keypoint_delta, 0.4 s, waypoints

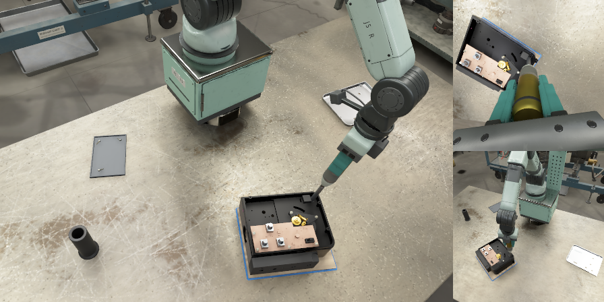R 301 597 432, -11 99 1, 64 6 77, 33. Camera 829, 6 80 60, 100 -8 0

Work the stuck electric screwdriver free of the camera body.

R509500507515501518472498467
